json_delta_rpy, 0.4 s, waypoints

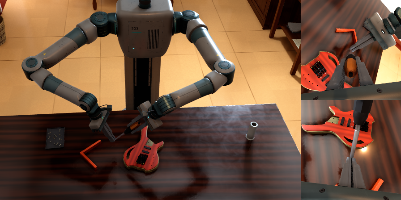R 575 -197 104, 14 40 -91, 94 -33 0, 2. L 611 -96 220, -21 -57 -79, -69 -49 53, 28. Base. Camera 1805 -134 1547, -72 7 -69, 8 100 3

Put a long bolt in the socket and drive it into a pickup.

{"right": {"position": {"x": 0.8, "y": 0.1, "z": -0.1}, "rotation": {"roll": 0.0, "pitch": -0.1, "yaw": 0.0}, "grip": 0.13}, "left": {"position": {"x": -0.6, "y": -0.3, "z": 0.5}, "rotation": {"roll": -0.4, "pitch": 0.2, "yaw": -0.1}, "grip": 0.00}, "base": {"forward": 0.0, "left": -0.1, "turn_left": 0.0}}
